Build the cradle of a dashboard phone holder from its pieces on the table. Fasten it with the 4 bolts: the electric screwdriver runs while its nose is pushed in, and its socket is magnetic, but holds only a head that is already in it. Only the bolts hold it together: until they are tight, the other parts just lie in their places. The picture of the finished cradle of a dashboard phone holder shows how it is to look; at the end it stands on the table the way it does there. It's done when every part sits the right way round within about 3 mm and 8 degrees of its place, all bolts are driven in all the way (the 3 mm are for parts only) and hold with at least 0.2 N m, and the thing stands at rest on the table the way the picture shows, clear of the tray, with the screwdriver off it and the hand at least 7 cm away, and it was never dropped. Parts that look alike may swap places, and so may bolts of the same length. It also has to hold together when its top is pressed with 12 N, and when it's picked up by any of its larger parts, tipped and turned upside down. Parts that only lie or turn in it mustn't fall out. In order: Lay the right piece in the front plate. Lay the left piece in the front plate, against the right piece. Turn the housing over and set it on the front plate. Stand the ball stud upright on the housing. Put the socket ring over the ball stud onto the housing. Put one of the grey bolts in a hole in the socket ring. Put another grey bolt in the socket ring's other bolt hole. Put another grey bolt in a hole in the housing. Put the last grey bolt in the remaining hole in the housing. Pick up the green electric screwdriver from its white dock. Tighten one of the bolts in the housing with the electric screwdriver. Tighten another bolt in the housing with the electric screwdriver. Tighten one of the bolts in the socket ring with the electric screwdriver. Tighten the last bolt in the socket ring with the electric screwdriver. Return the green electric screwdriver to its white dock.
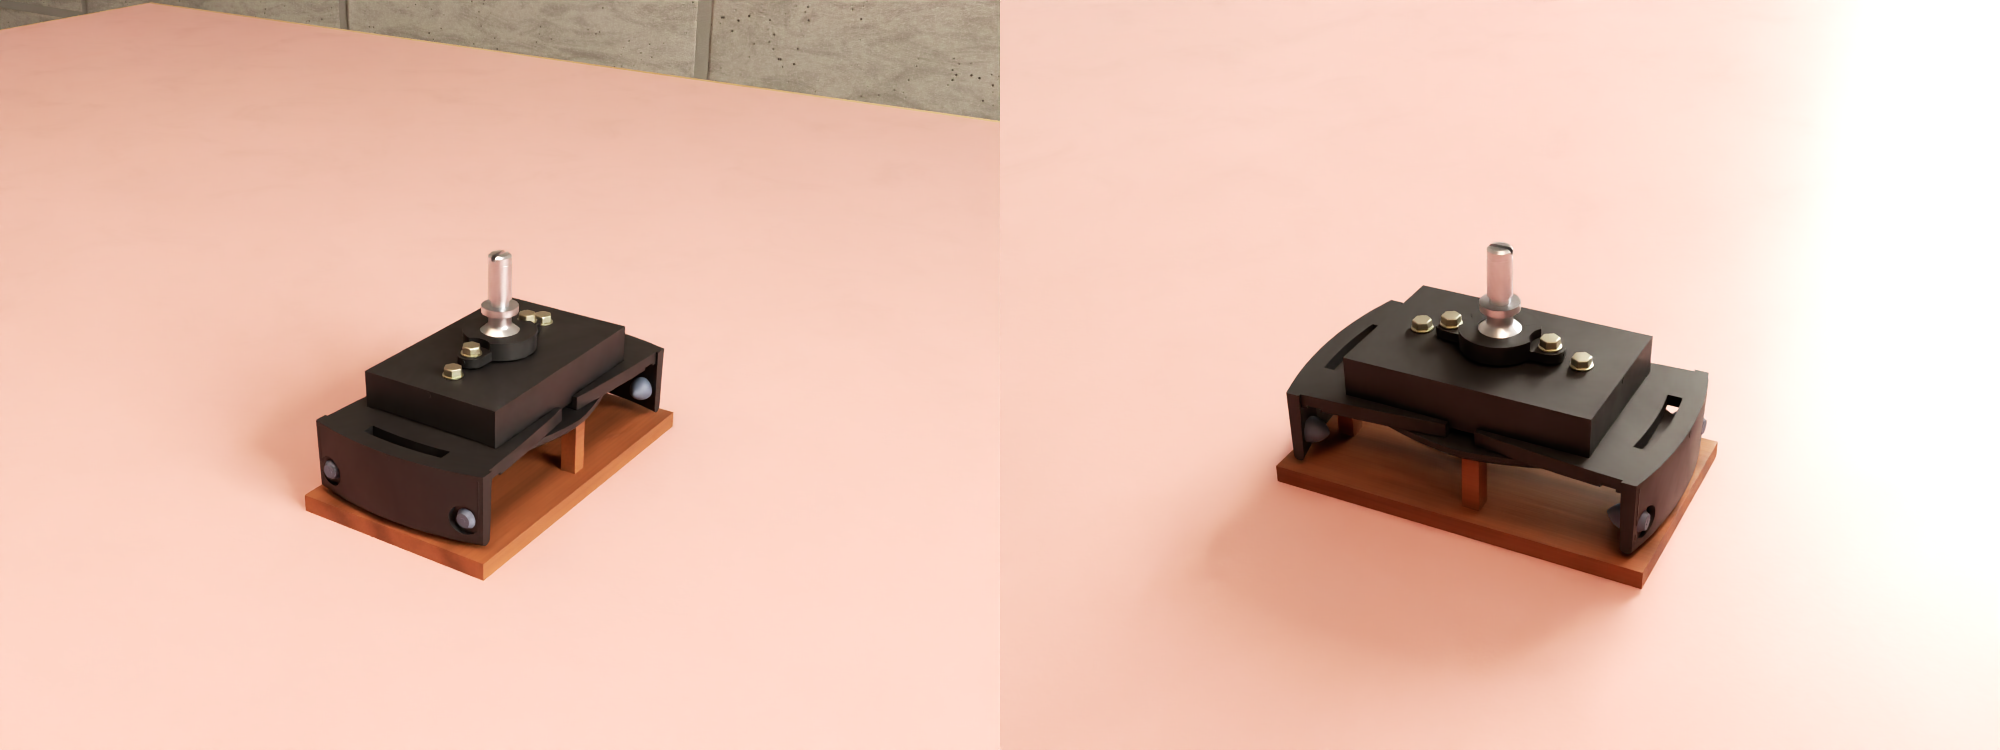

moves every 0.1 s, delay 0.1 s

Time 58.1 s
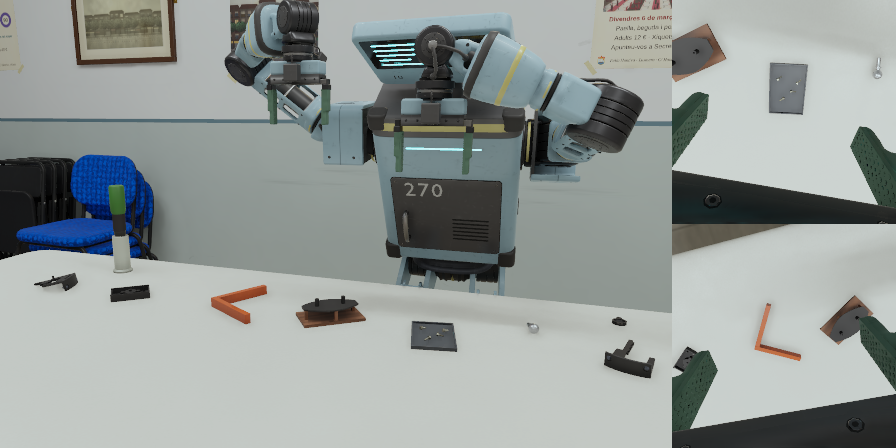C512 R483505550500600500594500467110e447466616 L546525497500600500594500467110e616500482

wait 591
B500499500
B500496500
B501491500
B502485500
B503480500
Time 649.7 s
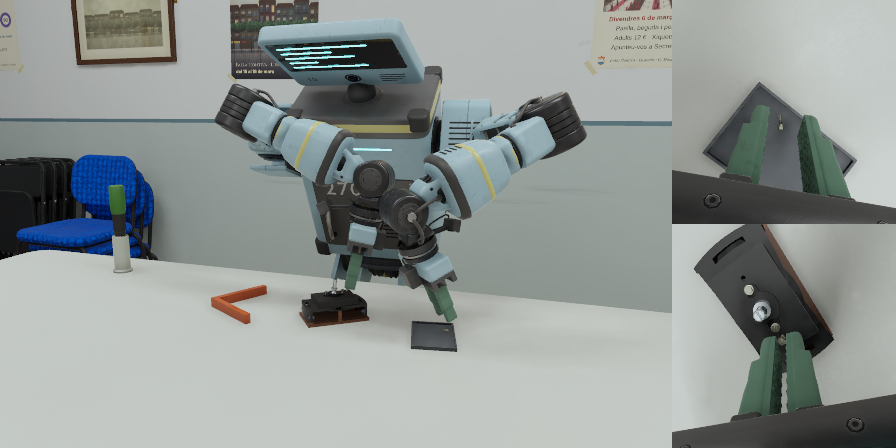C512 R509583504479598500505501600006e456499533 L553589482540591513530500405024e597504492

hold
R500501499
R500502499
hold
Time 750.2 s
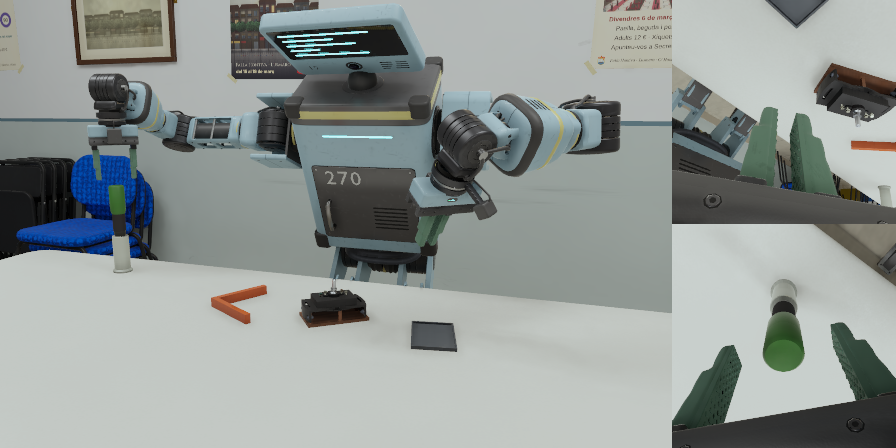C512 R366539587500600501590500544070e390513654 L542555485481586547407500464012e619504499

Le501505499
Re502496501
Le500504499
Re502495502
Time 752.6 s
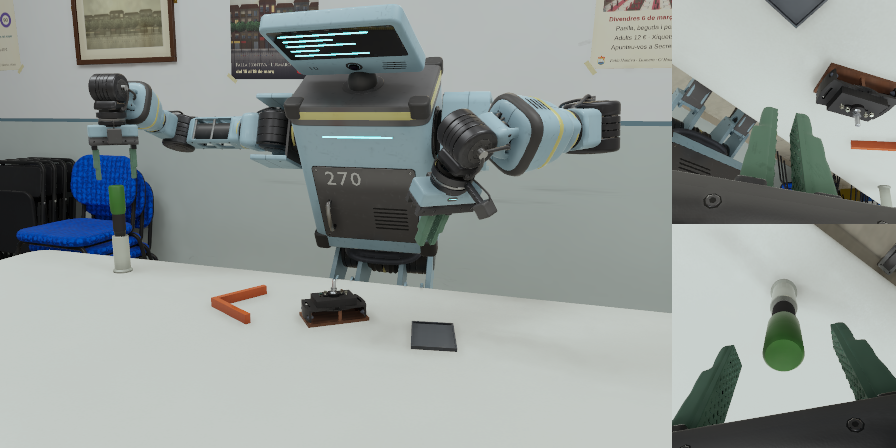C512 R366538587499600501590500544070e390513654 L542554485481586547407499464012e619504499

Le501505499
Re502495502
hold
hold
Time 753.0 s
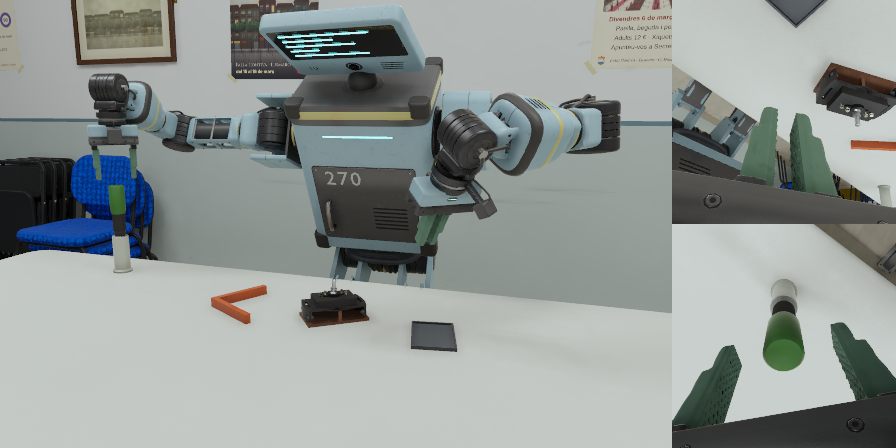C512 R366538587499600500590501544070e390512655 L542553485481586547407499464012e619503499

hold
R500500500
hold
hold
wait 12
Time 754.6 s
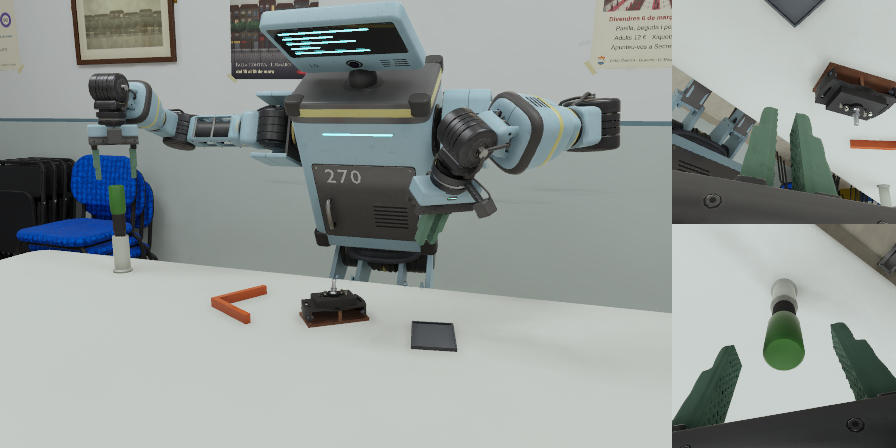C512 R366539587499600501590500544070e390512655 L542555485481586547407500464012e619504499

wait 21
L502499499500499499500
L504499498
L507498497499498498500
L509497497499496497500e505492503
L511496496498495496500
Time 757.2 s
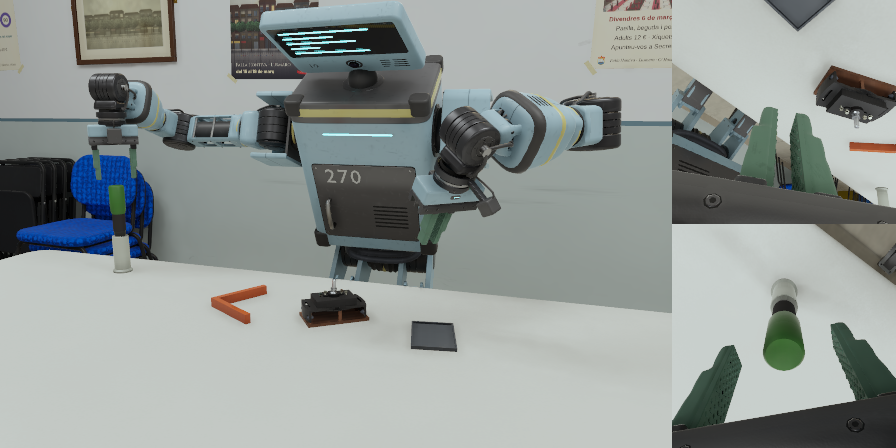C512 R366539587499600501590500544070e390512655 L545554484482587546408502460012e620502500

L514496495498495495500
L517495494498494495500e508489506
Re500499501 L519494493498493494500
L522493493498491494500e511486509
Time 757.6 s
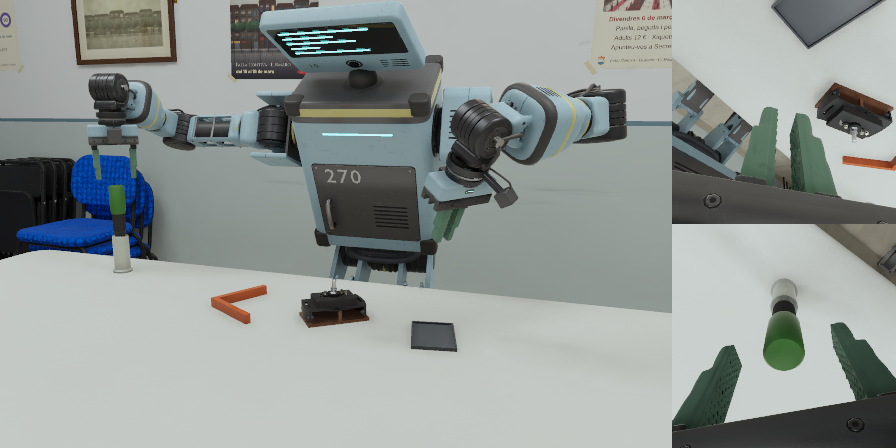C512 R366538587499600501590500544070e390511655 L551551482484590542412507453012e624498502

Re500504499 L524495495499490493500
L525489494497490494500e513482512
L529495496499489493500e514484513
L529488495498487494500e515484515
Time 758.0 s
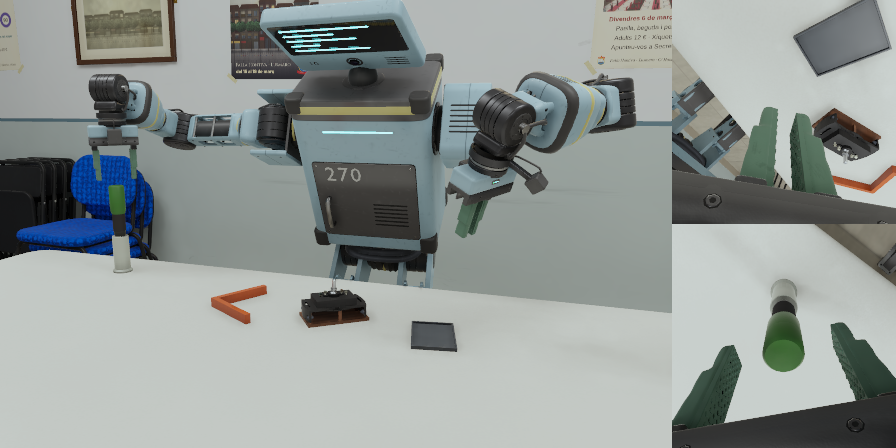C512 R366539587499600501590500544070e390512655 L562549479487592537421513440012e630491507

L531492496499486493500e516488516
L532492498499486493500e516490517
Re500497501 L532491499499485494500e517491519
L532493502500484495500e518494519
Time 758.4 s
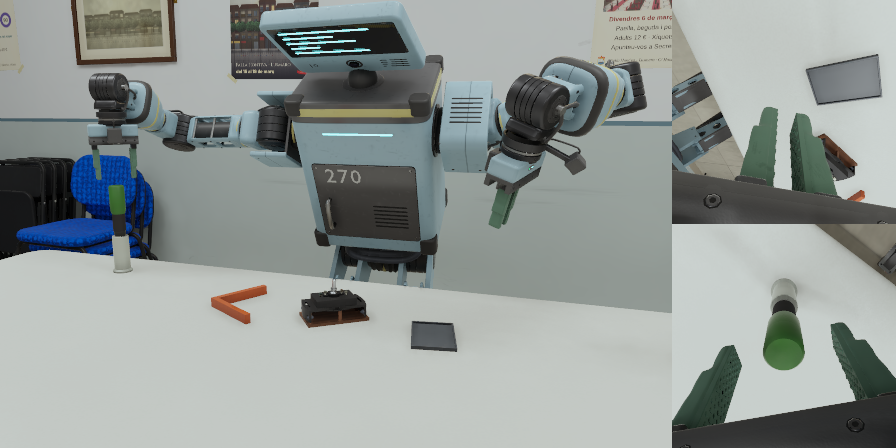C512 R366539587499600501590500544070e390512654 L576545478489594533438519424012e638487515

L531493504500484495500e518495520
L530496505500484496500e518497520
Re500503499 L529498506501483497500e518501521
L527498508502483498500e517503521
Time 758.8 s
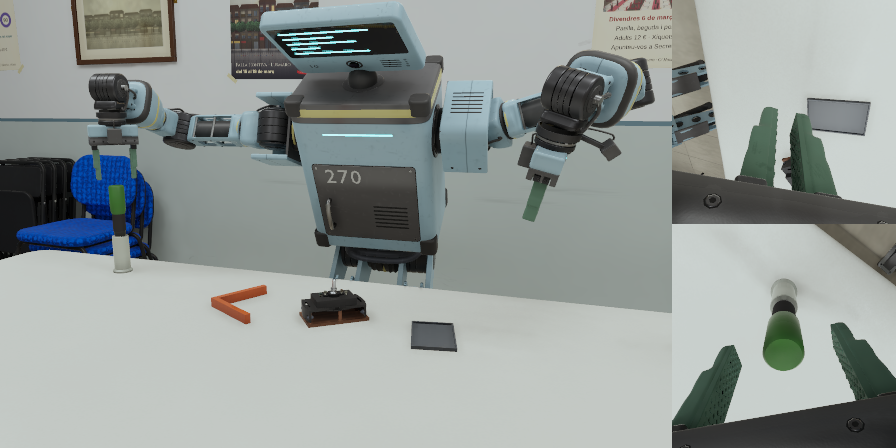C512 R366538587499600501590500544070e390511655 L589542479486595529461522411012e646486524

L525501510503484498500e516507520
L522502511503485499500e515509519
L518505511504485500500e514511518
L514507512505485501500e513514516
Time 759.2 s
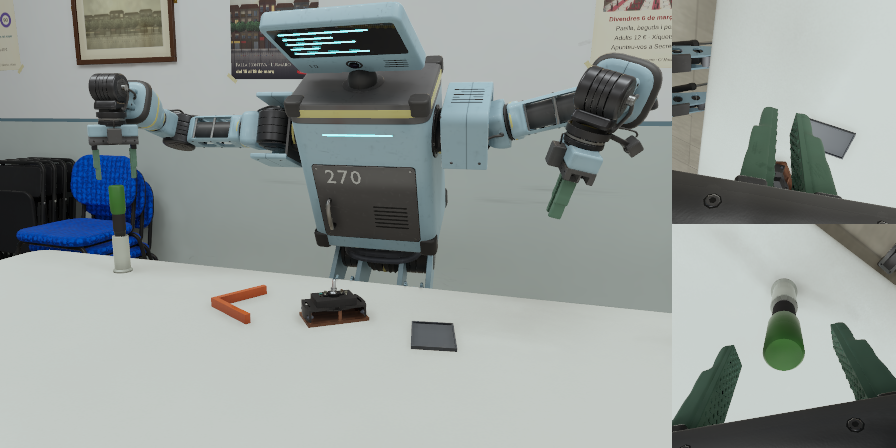C512 R366539587499600501590500544070e390512654 L600543484481594529484526405012e653490533

L510508513505486501500e512516514
L506511513506487501500
L502513514508488502500e507521509
L499515514509489502500e505521507
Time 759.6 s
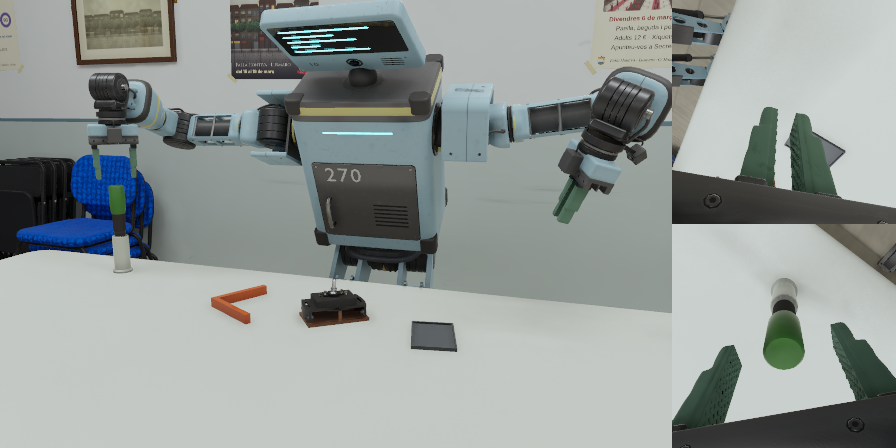C512 R366539587499600501590500544070e390511655 L604547490472590532504535406012e658499539

L495514514510490502500e504523505
L491515514510491502500
L487515513510493502500e500524499
Re500502500 L484513512510495501500e498520496
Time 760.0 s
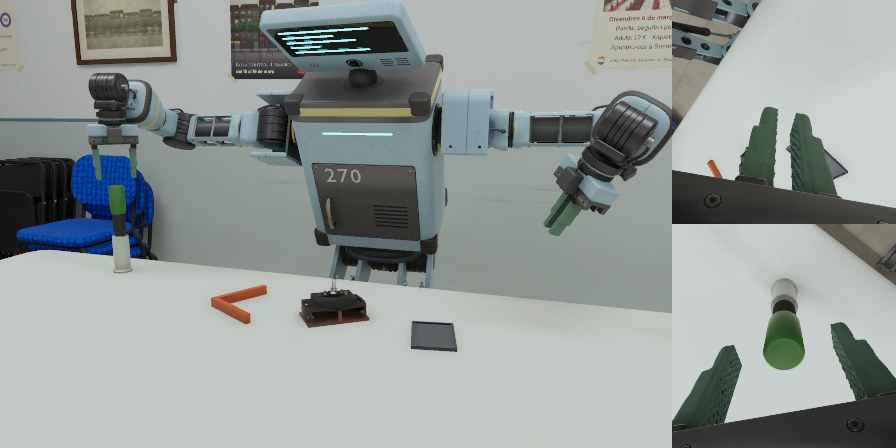C512 R366538587499600501590500544070e390513654 L601553496464584540516548414012e659511540

L482510512510496501500e496522494
Re500496501 L481507510509498501500e493522492
L479507509509500500500e490520488
Re500494502 L478506507509501498500e487516485
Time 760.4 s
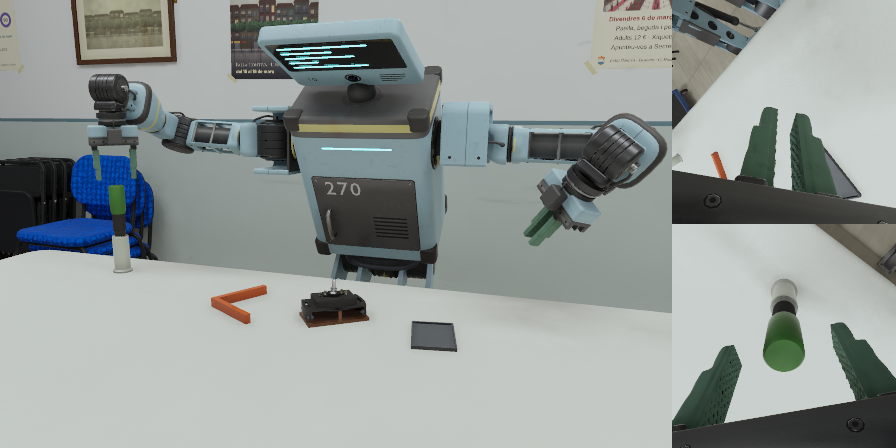C512 R366540587500600501590500544070e391511655 L593558501459577549520559422012e658519538

L473512508510502497500e483520481
Re499505499 L471515509509503497500e482522481
L478507507506502497500e486514486
L482503507505502497500
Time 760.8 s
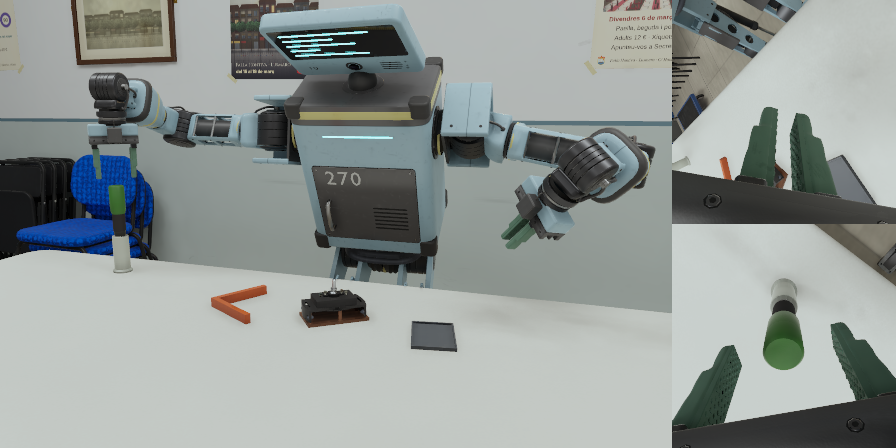C512 R366538587499600500590501544070e390511655 L583560504463573558521567429012e652526531

L483501507504502497500e490509487
L485499506503502497500e491502487
L486499506503503497500
L487499505503503497500e490503489
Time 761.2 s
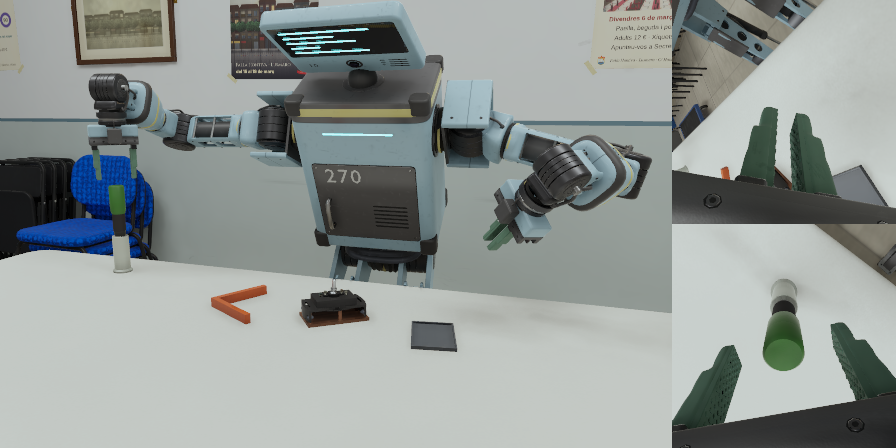C512 R366539587499600501590500544070e390512654 L576561507469570564522571433012e647530525

L489499504502502497500
L491499504501502497500e494500492
L493500504501502498500
L494499502501501498500
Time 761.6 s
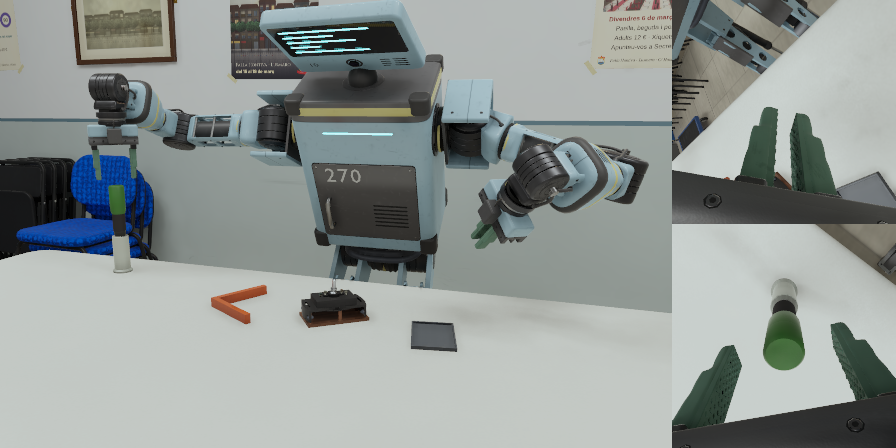C512 R366539587499600501590500544070e390512654 L571561509475570567523571434012e644530521

L496499502501501498500e496499495
L497500501
hold
L499500500
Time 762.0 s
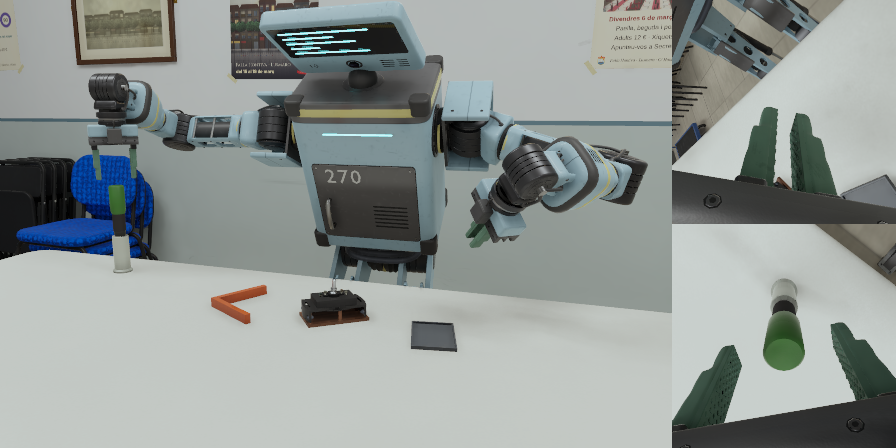C512 R366539587499600501590500544070e390512654 L570560510477570568523572434012e643530520

hold
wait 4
L500500500500500499540
L496501499501498497540
L489502497503495495540
